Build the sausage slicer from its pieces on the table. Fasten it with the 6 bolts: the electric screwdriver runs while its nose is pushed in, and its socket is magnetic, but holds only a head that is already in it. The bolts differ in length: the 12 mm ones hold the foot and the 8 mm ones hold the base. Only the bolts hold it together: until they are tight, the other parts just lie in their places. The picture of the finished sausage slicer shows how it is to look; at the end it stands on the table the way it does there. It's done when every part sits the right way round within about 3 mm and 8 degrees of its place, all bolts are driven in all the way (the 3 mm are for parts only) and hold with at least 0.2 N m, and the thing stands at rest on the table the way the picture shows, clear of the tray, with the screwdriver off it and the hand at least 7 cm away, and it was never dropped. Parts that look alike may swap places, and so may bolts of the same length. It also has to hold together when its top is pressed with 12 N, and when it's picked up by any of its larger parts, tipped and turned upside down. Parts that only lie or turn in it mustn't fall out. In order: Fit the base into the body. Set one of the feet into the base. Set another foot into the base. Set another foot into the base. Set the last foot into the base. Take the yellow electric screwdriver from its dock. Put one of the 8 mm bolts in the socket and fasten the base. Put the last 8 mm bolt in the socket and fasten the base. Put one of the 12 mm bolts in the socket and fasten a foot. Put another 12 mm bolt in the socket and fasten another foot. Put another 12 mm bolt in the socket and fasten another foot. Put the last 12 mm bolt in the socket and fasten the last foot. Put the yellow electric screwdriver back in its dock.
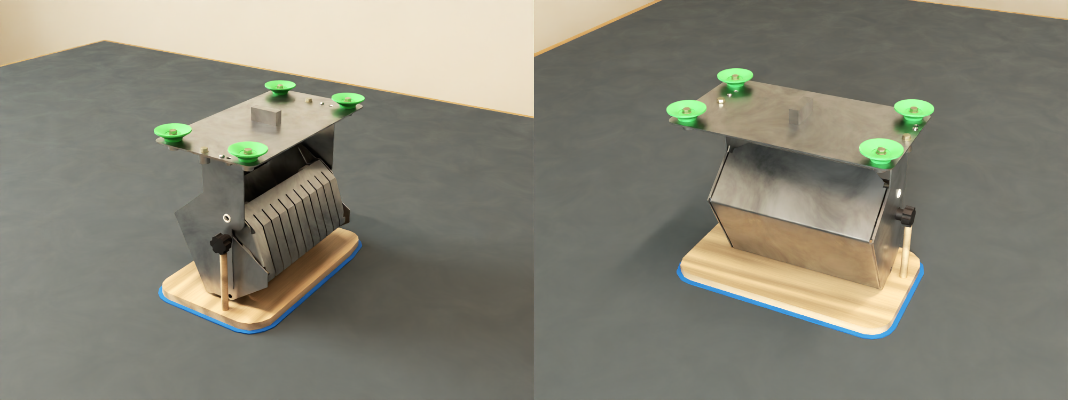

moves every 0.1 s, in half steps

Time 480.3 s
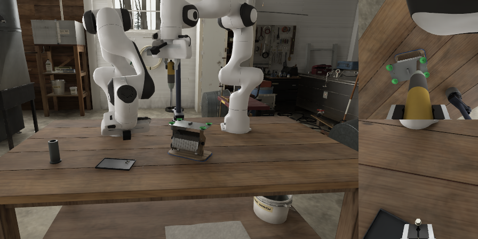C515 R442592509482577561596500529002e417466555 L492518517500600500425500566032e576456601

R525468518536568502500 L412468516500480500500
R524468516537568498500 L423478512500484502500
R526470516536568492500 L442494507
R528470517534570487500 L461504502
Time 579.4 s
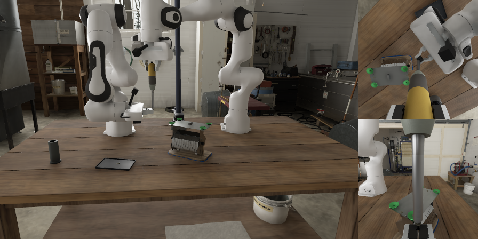C515 R472565521600499509509500400002e409459570 L471520521500600500416500554032e570460590

L500502500
L498502500
hold
L498500500
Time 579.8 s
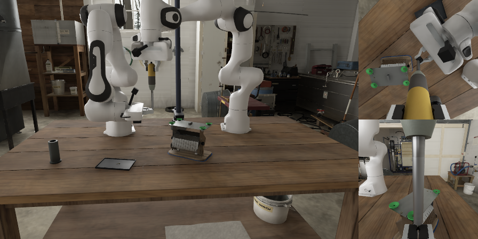C515 R472565521600499509509500400002e409459570 L471520521500600500416500555032e570460590

L498500502
R500500500499500506500 L498502502502504500500
R498500500499500516500 L498502502502512500500
R498500500498500522500 L498500500502526500500
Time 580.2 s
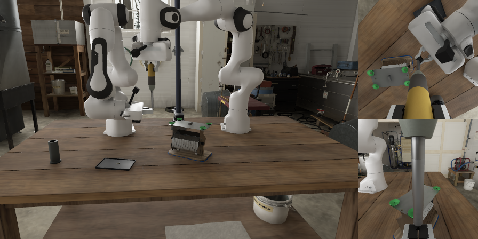C515 R472565521599506509509500400002e411457573 L471520521501600500420501560032e570460589

R498500500496500522500 L500498500500540502500
R498500500497500516500 L500498502500548502500
L500496502500550500500
L500498502500550500500
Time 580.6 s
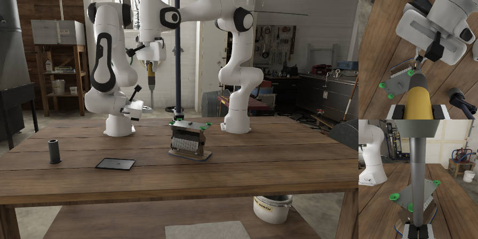C515 R472565521598515509509500400001e415455580 L471520521501600499447501585032e570460589

L500498500502550500500e508502491
L500498500502548500500
L500498500502548500500
L500498500502550500500
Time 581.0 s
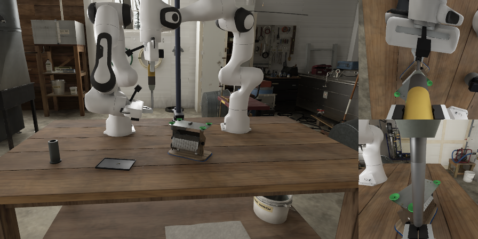C515 R472565521598515509509499400001e415455580 L471520521500600500482500598032e571461588

L500498502502550500500
L502498502502548500500
L500498502500550500500
L500500502500552500500
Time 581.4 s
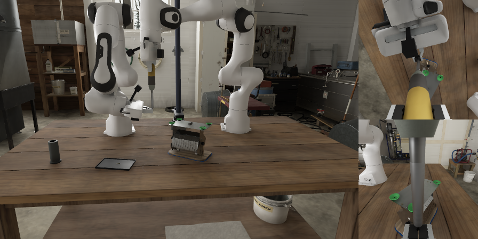C515 R472565521598515509509499400001e415455580 L471520521500600499515501599032e571461588

L500500500502552500500
L500500500502554500500
L500500502502554500500
L500500502502528500500
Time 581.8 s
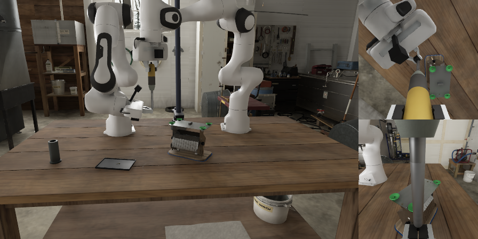C515 R472565521598515509509499400001e415455580 L471520521500600500556500583032e572461587

L500500500502486500500
L500500500502460500500
L500498500502454500500
L500500500502454500500
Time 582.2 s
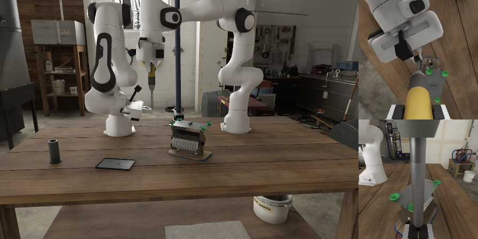C515 R472565521598515509509499400001e415455580 L471520521500600500531500595032e572461587

L500500500502454500500
L500500500502466500500
hold
hold
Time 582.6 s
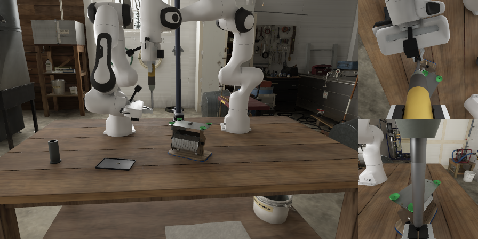C515 R472565521598515509509500400002e415455580 L471521521500600500512500599032e571461588

L500500502
hold
hold
R500500500500500500514
R500500500500500500506
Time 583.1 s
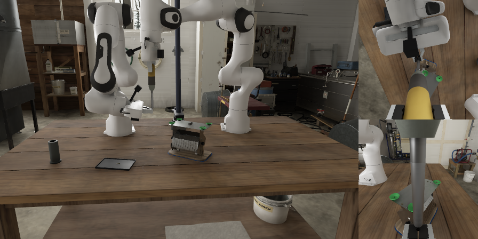C515 R472565521598515509509499400002e415455580 L471521521500600500512500599032e571461588

hold
L498496498
L500490500
L502484500
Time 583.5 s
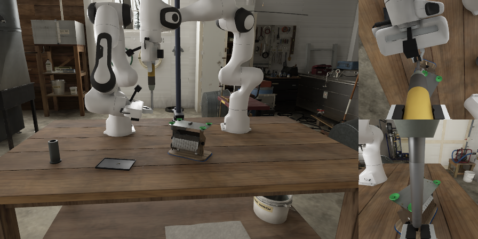C515 R472565521598515509509499400005e415455580 L471520521500600501512499599032e571461587

L504482501
L510486500
L512492500
L508496499
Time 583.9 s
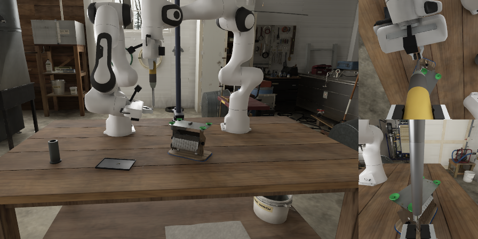C515 R472565521598515509509499400005e415455580 L472518521500600501512499599032e572460589

hold
hold
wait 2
L500498500498500500500
hold
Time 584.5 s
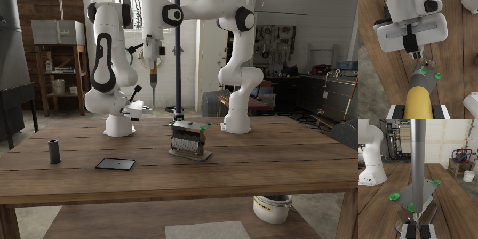C515 R472565521598515509509500400005e415455580 L473518521500600501512499599032e572460589

hold
hold
hold
hold
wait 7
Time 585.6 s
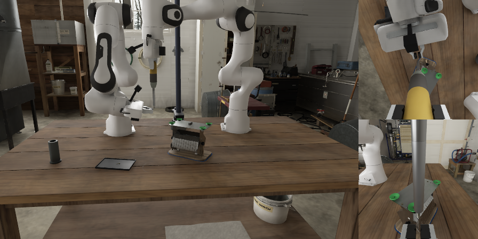C515 R472565521598515509509500400005e415455580 L473518521500600500512500599032e572460590

hold
hold
hold
hold
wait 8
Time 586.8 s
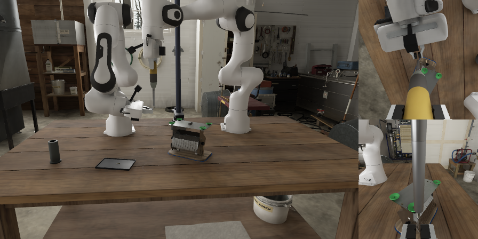C515 R472565521598515509509500400005e415455580 L473518521500600500512500599032e572460590

hold
hold
hold
hold
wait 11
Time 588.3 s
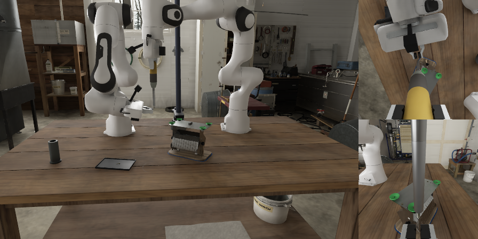C515 R472565521598515509509500400005e415455580 L473518521500600500512500599032e572460590

hold
hold
R490502498 L508494501
R476506496 L518490503
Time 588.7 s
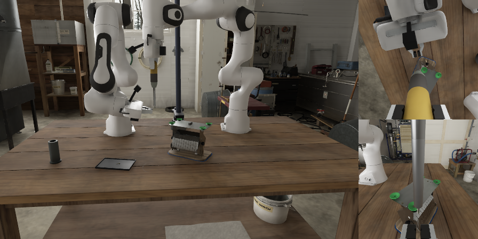C515 R471565521598515509509500400005e414455580 L473517521500600500512500599032e572459590

R457514491499500506500 L538492502
R444526485500502514500 L561502502
R442542472499504532500 L582512497
R448558459495504554500 L596518495
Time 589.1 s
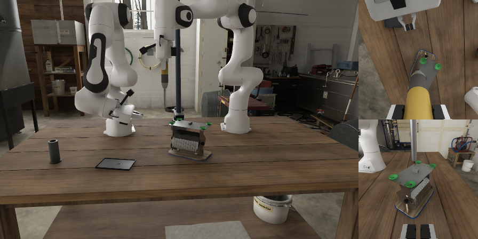C515 R459572516595531507507500400005e412456578 L488519521500600500512500599032e576456601

R449566449494504572500 L602518496
R448570447495506580503 L601516502
R448572447495508582500 L600516506
R450574447494508584500 L600518510
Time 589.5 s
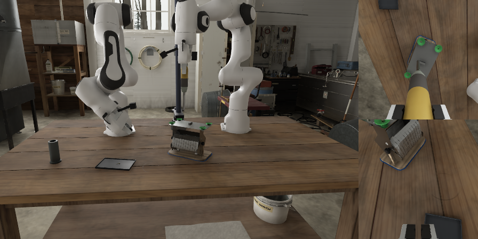C515 R447588506564577503503501400007e414456578 L510523522499600500512500599032e579454617

R455564452496506576500 L590516509
R464550460496504562500 L576512504
R467542464495504554500 L567510501
R471544467496504552500e520522455 L565512500e499504530
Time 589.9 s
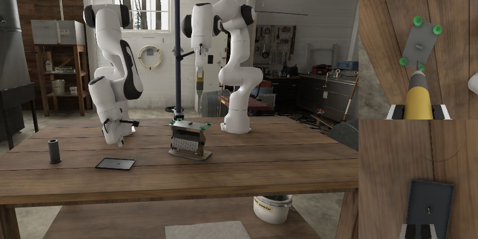C515 R439597498528596502500502400007e414459568 L524526523499600500512500599032e581454628

R473552467496504550500 L568518503
R478556474496502540500e545532449 L558524503
R486550488496502524500 L534526503
R497534495 L510520502
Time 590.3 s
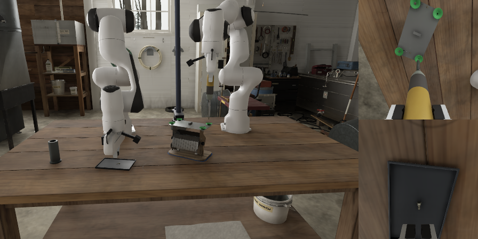C515 R434609493500600500498500400007e421465557 L536531523499600500512500599032e581455632

R500518500 L500510500
hold
hold
L500498500
hold
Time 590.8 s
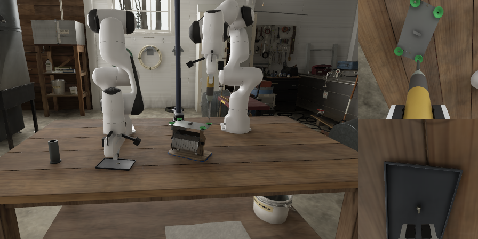C515 R434610493500600499498499400007e422467556 L536532523500600500512500599032e581455632

hold
hold
hold
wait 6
L500500500
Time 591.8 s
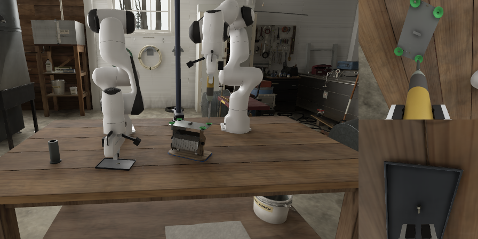C515 R434610493500600499498499400007e422467556 L536532523500600500512500599032e581455632

L502510502
L501518504
L502518502
L502512502
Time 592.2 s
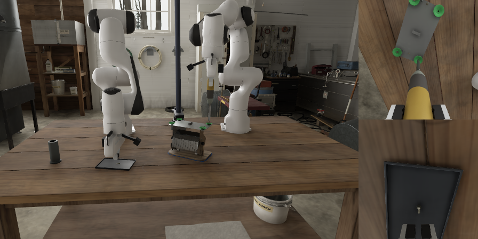C515 R434610493500600499498499400007e422467556 L536535524500600500512500599032e581455632

L500510500
L498508500
L500506500
L502504500
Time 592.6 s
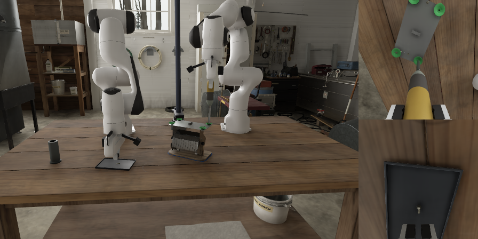C515 R434610493500600499498499400007e422467556 L536538524500600500512500599032e581455631

hold
L500500500
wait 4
L500498502
hold
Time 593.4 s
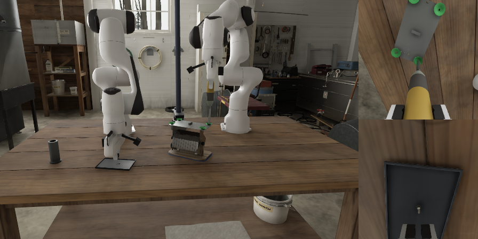C515 R434610493500600499498499400007e422467556 L536538524500600500512500599032e581455631

L500498502
hold
L500500502
hold
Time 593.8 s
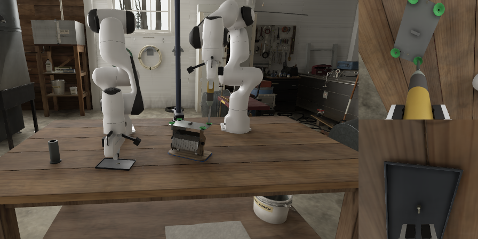C515 R434610493500600499498499400007e422467556 L536538524500600500512500599032e581455631

L500500500
L500502500
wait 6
L500504500
hold
L501506496
L499504492
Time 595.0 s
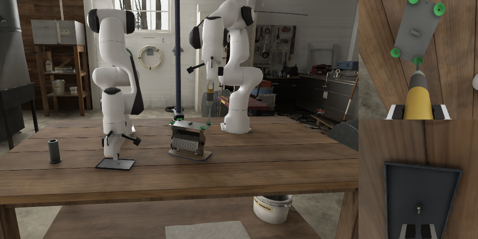C515 R434610493500600499498499400007e422467556 L536539524500600501512499599032e581455631

L499504492
L499504494
L502502500
L505502507
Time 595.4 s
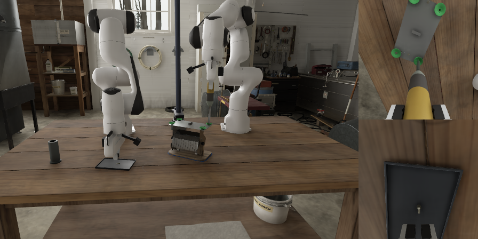C515 R434610493500600499498499400007e422467556 L536538523499600501512499599032e581454630

L504502511
L503504509
L501504504
L500504500
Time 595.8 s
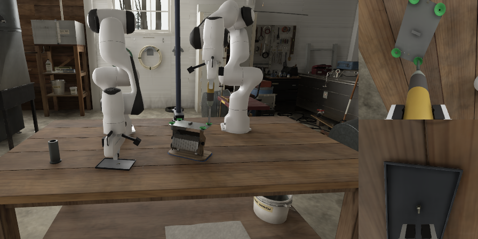C515 R434610493500600499498499400007e422467556 L536538524499600499512501599032e581455632

L498502498
L498500498
hold
hold
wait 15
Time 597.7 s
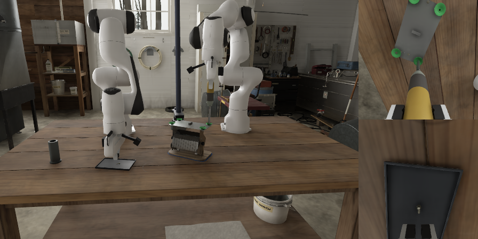C515 R434610493500600499498499400007e422467556 L536538524499600500512500599032e581455631

hold
hold
hold
hold
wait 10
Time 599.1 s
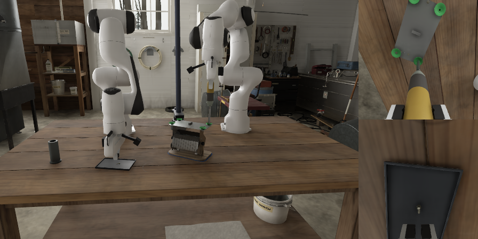C515 R434610493500600499498499400007e422467556 L536538524499600500512500599032e581455631

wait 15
L500502500
L500506502
L500508502
L500510500
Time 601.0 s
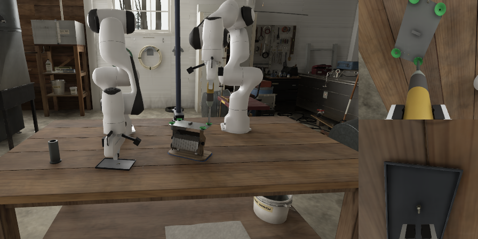C515 R434610493500600499498499400007e422467556 L536539524500600499512501599032e581455631

L500512500
L500514500
L500514500
hold
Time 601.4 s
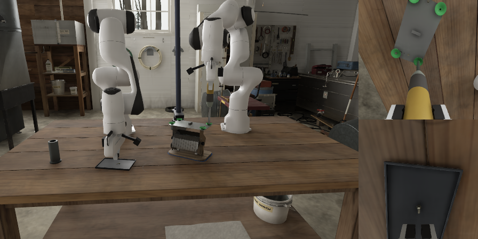C515 R434610493500600499498499400007e422467556 L536539523500600500512500599032e581454630

L502514502
hold
hold
hold
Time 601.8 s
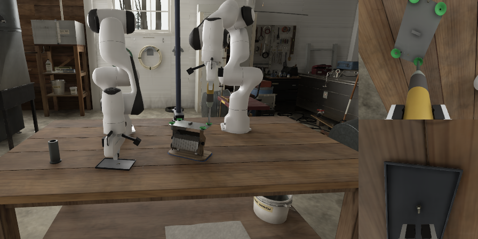C515 R434610493500600499498499400007e422467556 L536540524500600500512500599032e581454630

hold
L502514502
hold
hold
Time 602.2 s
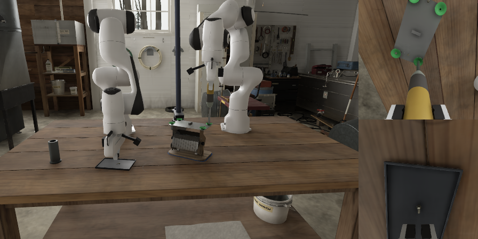C515 R434610493500600499498499400007e422467556 L536540524500600500512500599032e581454630

hold
L502514502
L500514502
hold
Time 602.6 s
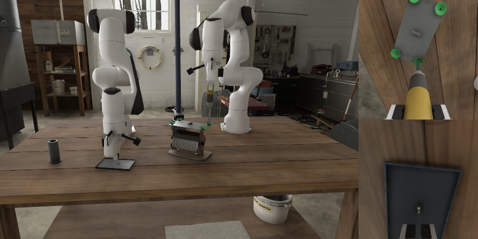C515 R434610493500600499498499400007e422467556 L536540524500600500512500599032e581454630

L500514502
L502514500
hold
hold
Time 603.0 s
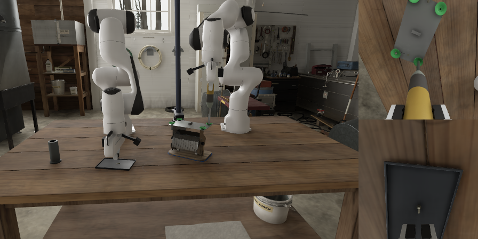C515 R434610493500600499498499400007e422467556 L536540523500600500512500599032e581454630

L502514502
hold
hold
L500514502
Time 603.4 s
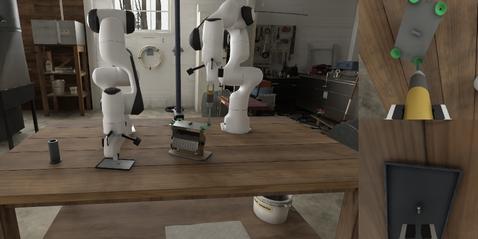C515 R434610493500600499498499400007e422467556 L536540524500600500512500599032e581454630

hold
L500514500
hold
hold
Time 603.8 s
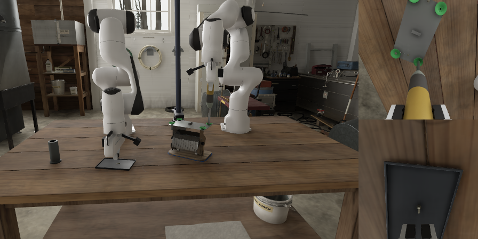C515 R434610493500600499498499400007e422467556 L536540523500600500512500599032e581454630

L500516502
hold
hold
L502514500
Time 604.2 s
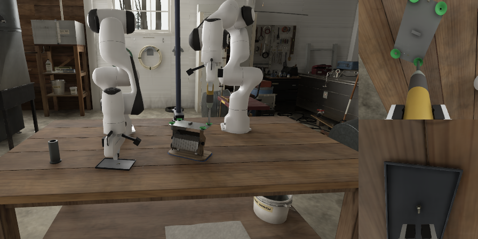C515 R434610493500600499498499400007e422467556 L536540523500600500512500599032e581454630

hold
hold
hold
hold
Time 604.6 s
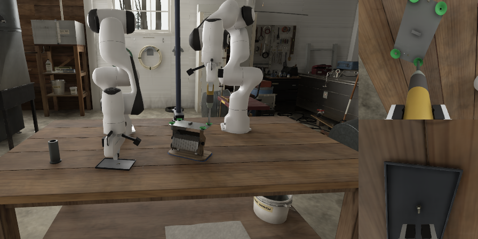C515 R434610493500600499498499400007e422467556 L536540523500600500512500599032e581454629

hold
hold
hold
hold
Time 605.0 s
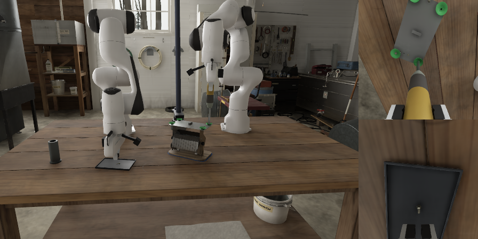C515 R434610493500600499498499400007e422467556 L536541523500600500511500599032e581454630

hold
hold
hold
hold
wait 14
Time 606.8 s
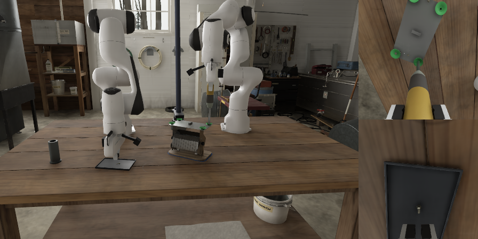C515 R434610493500600499498499400007e422467556 L536541523500600500512500599032e581454630

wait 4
R500504500
R498512498500498500500
R498520500
R498522500
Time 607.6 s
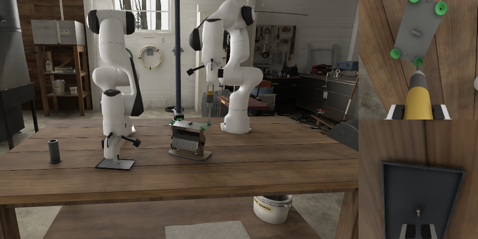C515 R434612493500600500499500400007e423468554 L536541523500600500512500599032e581454630

R498520500
R496514499
R498508500
R498504500
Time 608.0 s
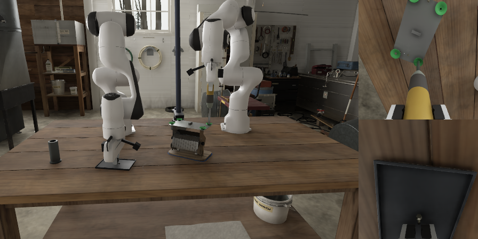C515 R433616493500600500499500400007e423470551 L536541523500600500512500599032e581454630

R500502500
R500502500
R500502500
R500504500
